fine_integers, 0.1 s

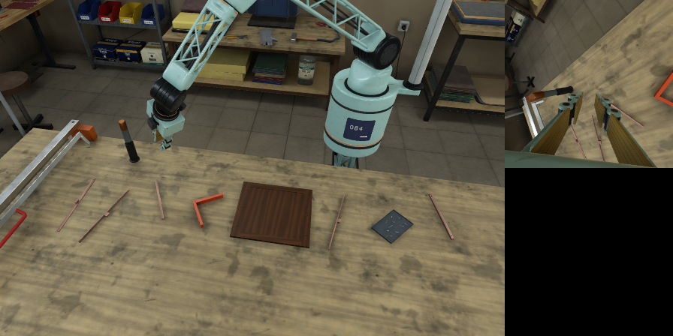R 493 -808 250, -30 -37 -88, 56 68 -47, 32. Base. Camera 1444 -254 1120, -70 -13 -70, -19 98 0
49324,-80806,25017,-9843,-27300,6867,3221,0,0,0

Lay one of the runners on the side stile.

53255,-83311,23518,-11528,-26801,8803,3223,1,-2,-1
